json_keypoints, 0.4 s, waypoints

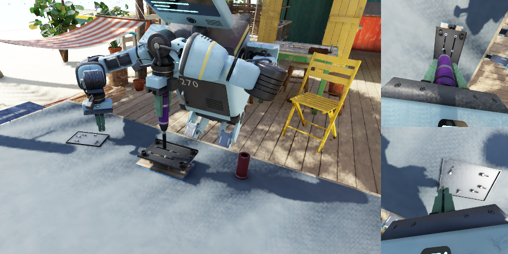R 455 -281 50, 2 6 -100, 68 -73 -3, 3. L 495 60 231, 0 -1 -100, -100 0 0, 33. Base. Camera 1107 476 566, -78 -40 -47, -47 88 4
{"right": {"points": [451.7, -288.1, 169.4, 446.9, -272.9, 49.9, 462.5, -289.5, 49.4]}, "left": {"points": [495.2, 61.5, 350.7, 468.5, 60.5, 230.8, 521.8, 60.4, 230.7]}, "base": [0.0, 0.0, 0.000]}

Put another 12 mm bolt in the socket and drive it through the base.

{"right": {"points": [406.8, -252.5, 171.7, 434.5, -184.5, 76.3, 450.5, -196.7, 74.4]}, "left": {"points": [466.3, -0.6, 377.3, 457.0, -0.7, 257.2, 477.3, -0.8, 257.3]}, "base": [-0.2, -0.6, 0.000]}
